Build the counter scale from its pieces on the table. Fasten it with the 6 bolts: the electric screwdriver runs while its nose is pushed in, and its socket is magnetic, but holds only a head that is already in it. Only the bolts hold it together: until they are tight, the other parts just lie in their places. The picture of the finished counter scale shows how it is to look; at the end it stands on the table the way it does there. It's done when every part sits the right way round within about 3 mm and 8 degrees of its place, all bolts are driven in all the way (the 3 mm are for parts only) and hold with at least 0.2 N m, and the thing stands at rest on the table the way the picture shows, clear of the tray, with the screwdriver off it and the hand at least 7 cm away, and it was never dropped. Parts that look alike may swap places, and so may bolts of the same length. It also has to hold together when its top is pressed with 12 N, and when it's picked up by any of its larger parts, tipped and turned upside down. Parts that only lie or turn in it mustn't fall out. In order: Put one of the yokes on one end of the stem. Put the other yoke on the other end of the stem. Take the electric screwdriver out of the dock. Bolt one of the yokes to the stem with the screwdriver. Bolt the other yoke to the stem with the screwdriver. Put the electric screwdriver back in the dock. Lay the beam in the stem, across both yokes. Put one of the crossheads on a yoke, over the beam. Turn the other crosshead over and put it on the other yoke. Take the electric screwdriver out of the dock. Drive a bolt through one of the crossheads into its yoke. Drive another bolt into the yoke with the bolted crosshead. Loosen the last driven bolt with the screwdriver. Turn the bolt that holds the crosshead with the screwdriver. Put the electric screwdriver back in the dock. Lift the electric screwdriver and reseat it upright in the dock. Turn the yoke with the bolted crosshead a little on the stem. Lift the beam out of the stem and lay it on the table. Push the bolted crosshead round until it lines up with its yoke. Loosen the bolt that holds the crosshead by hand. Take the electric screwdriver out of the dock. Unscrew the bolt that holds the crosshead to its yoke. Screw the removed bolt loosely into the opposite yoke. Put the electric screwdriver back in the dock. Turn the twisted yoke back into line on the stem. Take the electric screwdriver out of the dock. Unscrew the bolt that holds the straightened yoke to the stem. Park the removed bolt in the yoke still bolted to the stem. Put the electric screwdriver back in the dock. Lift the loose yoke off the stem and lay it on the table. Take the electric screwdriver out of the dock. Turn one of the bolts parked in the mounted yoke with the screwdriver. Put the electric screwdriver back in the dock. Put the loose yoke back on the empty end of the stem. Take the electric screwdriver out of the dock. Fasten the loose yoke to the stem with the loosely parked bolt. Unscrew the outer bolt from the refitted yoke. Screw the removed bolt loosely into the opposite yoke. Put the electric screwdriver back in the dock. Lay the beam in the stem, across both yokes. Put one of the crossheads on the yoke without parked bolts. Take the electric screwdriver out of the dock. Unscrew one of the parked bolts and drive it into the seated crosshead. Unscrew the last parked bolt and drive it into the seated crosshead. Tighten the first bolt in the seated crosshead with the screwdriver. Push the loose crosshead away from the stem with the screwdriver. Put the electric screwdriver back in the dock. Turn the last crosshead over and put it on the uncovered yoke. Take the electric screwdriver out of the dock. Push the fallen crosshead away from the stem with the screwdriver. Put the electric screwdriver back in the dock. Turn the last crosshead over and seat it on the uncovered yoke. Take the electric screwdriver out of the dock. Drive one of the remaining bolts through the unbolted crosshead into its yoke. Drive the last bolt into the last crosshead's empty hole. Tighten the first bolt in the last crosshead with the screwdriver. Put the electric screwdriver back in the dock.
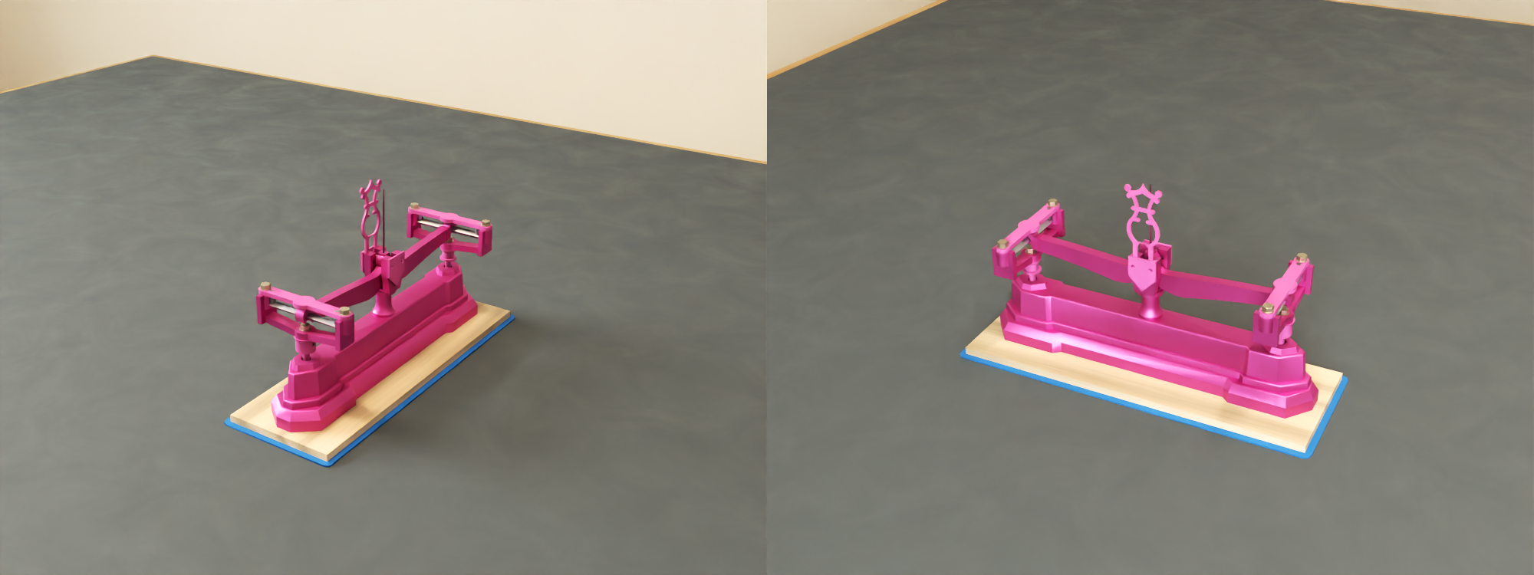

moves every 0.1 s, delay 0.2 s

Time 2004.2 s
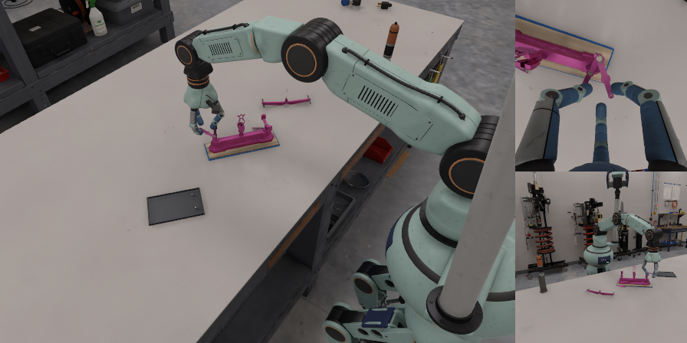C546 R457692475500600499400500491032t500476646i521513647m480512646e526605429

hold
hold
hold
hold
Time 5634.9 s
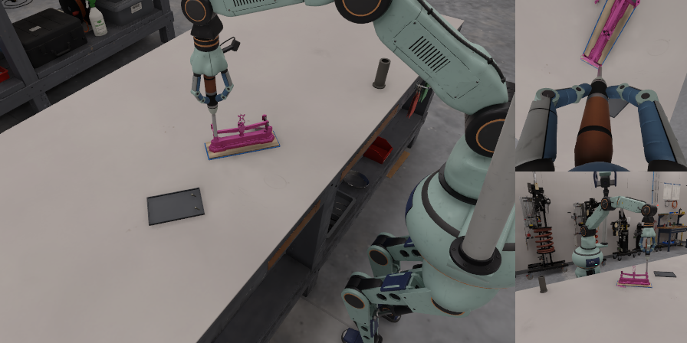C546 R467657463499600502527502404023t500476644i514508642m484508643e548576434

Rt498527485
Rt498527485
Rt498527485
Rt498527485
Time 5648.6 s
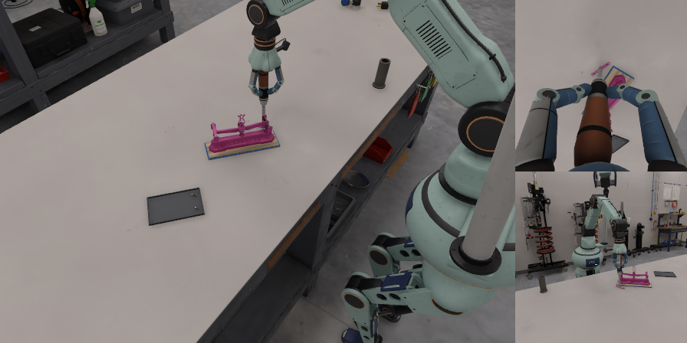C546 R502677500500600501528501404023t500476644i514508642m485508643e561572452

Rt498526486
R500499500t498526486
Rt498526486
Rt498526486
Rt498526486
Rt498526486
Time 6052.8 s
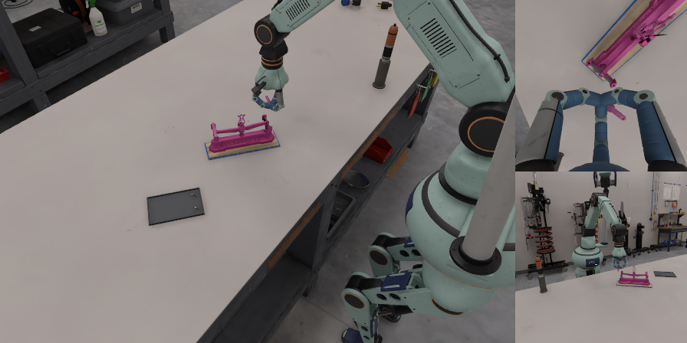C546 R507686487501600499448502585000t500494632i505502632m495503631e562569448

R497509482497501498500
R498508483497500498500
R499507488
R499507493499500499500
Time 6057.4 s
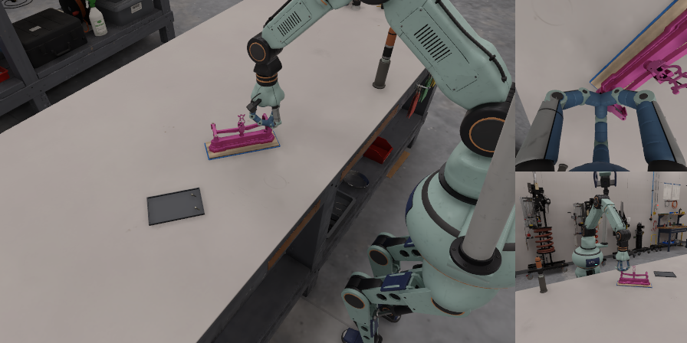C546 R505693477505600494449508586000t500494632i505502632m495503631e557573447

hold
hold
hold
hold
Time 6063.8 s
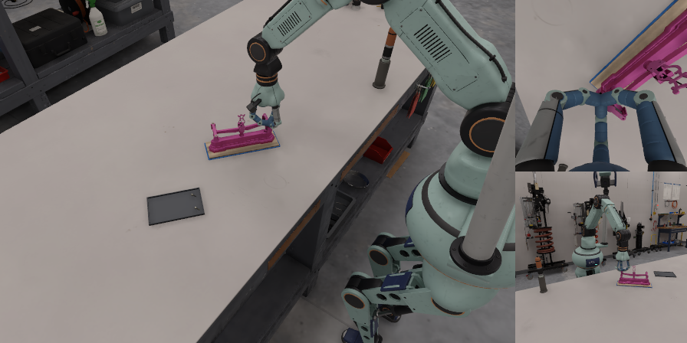C546 R505693477505600494449508586000t500494632i505502632m495503631e557573447

hold
hold
hold
hold
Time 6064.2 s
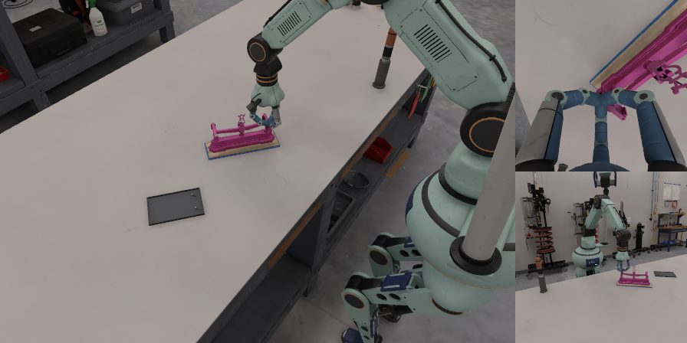C546 R505693477505600494449508586000t500494632i505502632m495503631e557573447

hold
R500501501
hold
hold
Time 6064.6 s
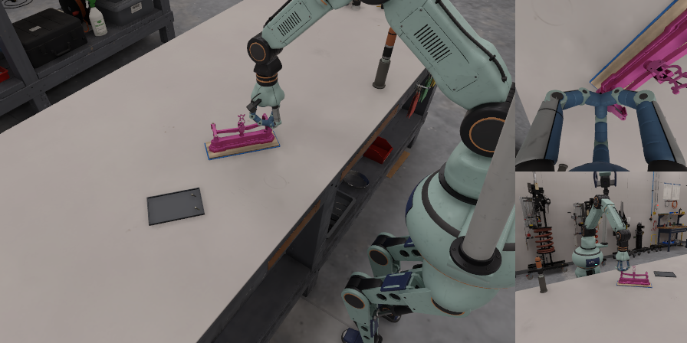C546 R505693477505600494449508586000t500494632i505502632m495503631e557573447

R500501501
hold
hold
hold
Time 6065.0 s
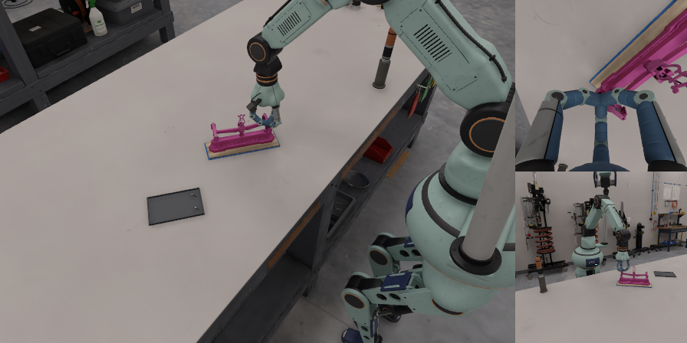C546 R505693478505600494449508586000t500494632i505502632m495502631e557573447

hold
hold
hold
hold
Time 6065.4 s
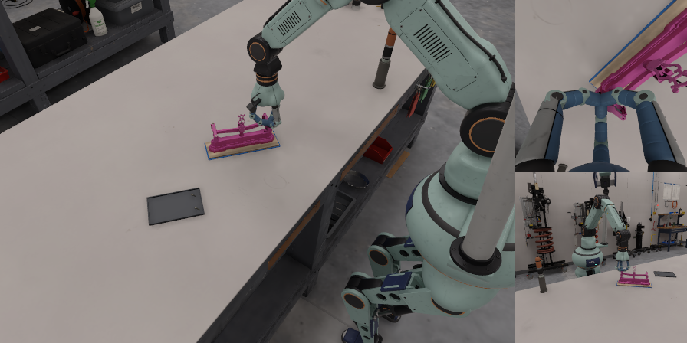C546 R505693478505600494449508586000t500494632i505502632m495503631e557573447

hold
hold
hold
hold
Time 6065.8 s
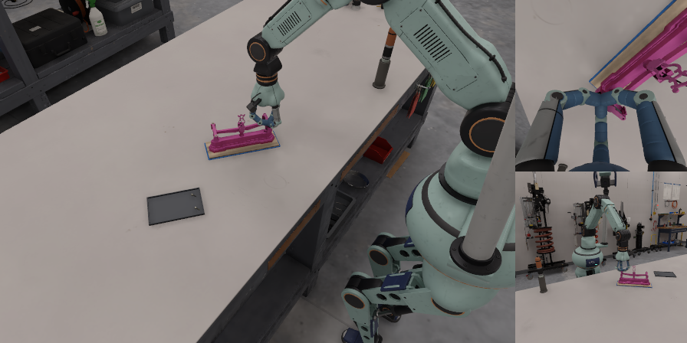C546 R505693478505600494449508586000t500494632i505502632m495503631e557573447

hold
hold
hold
hold
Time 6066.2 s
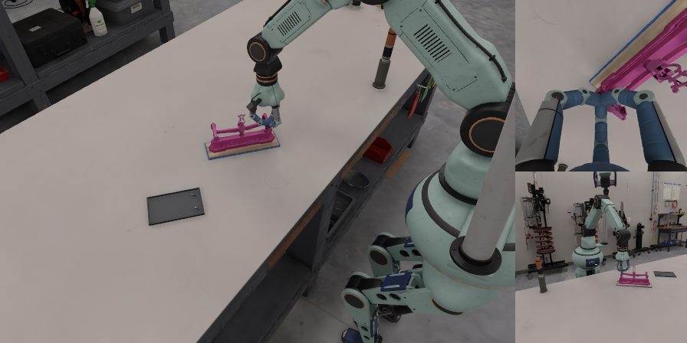C546 R505693478505600494449508586000t500494632i505502632m495503631e557573447

hold
hold
hold
hold
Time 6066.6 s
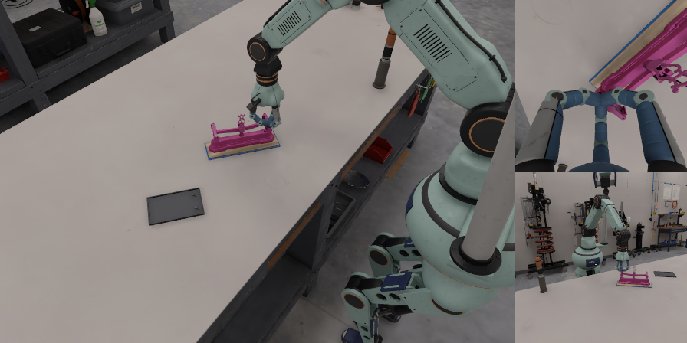C546 R505693478505600494449508586000t500494632i505502632m495503631e557573447

hold
hold
hold
hold
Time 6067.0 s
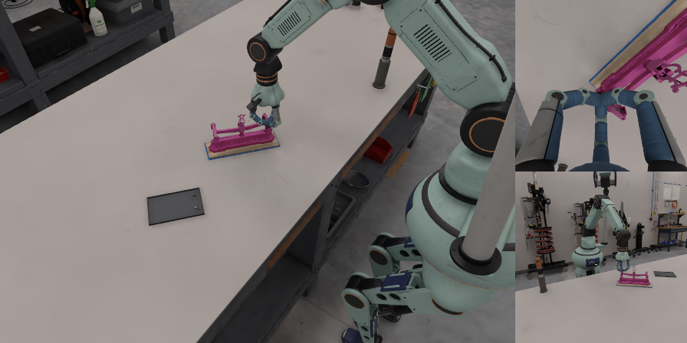C546 R505693478505600494449508586000t500494632i505502632m495503631e557573447

hold
hold
hold
hold
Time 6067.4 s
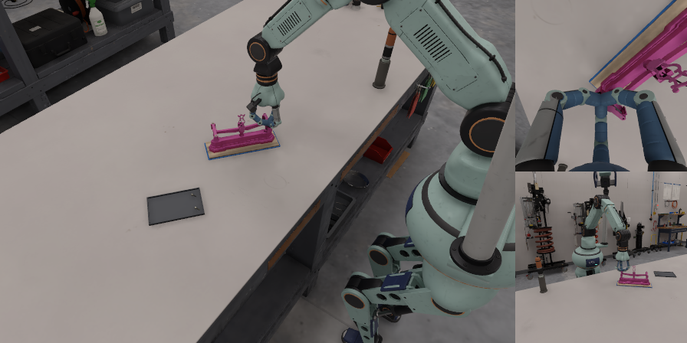C546 R505693478505600494449508586000t500494632i505502632m495503631e557573447

hold
hold
hold
hold
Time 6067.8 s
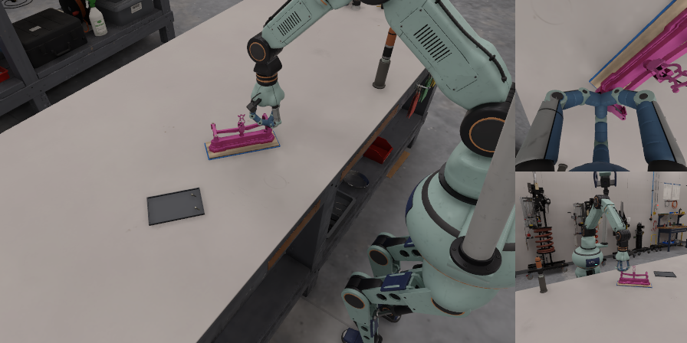C546 R505693478505600494449508586000t500494632i505502632m495503631e557573447

hold
hold
hold
hold
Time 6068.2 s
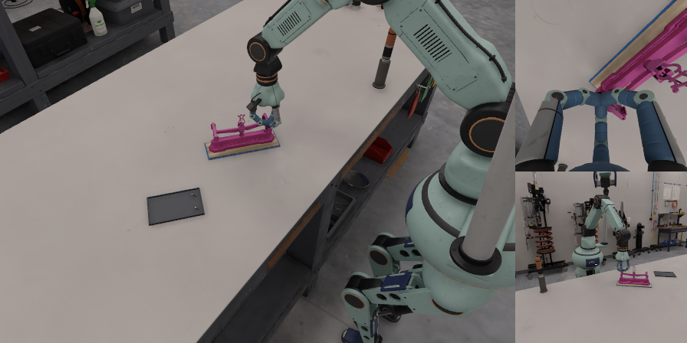C546 R505693478505600494449508586000t500494632i505502632m495503631e557573447

hold
hold
hold
hold
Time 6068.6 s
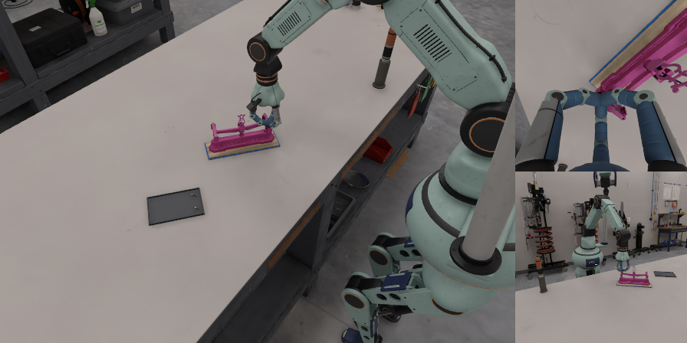C546 R505693478505600494449508586000t500494632i505502632m495503631e557573447

hold
hold
hold
hold
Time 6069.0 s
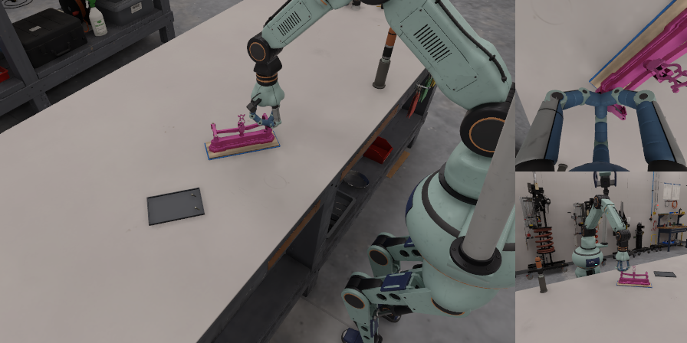C546 R505693478505600494449508586000t500494632i505502632m495503631e557573447

hold
hold
hold
hold
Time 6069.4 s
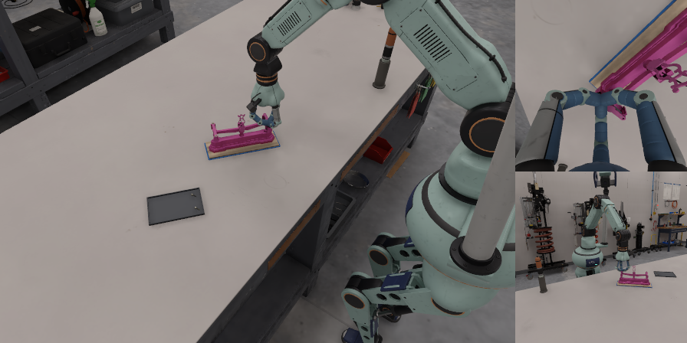C546 R505693478505600494449508586000t500494632i505502632m495503631e557573447

hold
hold
hold
hold
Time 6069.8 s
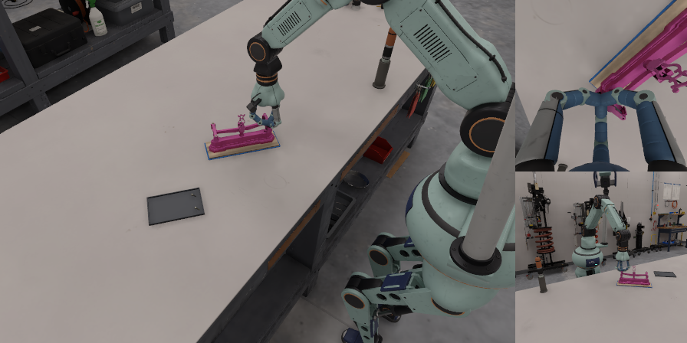C546 R505693478505600494449508586000t500494632i505502632m495503631e557573447

hold
hold
hold
hold
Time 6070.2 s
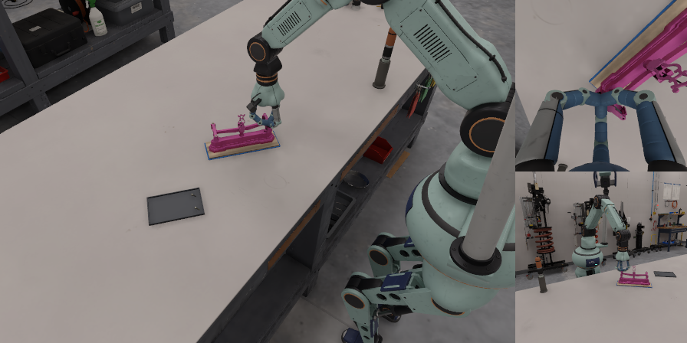C546 R505693478505600494449508586000t500494632i505502632m495503631e557573447

hold
hold
hold
hold
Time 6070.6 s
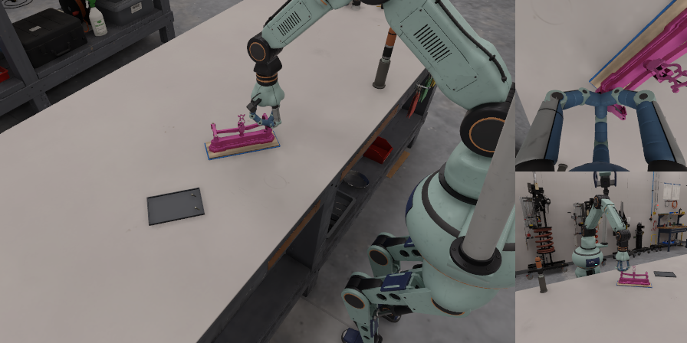C546 R505693478505600494449508586000t500494632i505502632m495503631e557573447

hold
hold
hold
hold
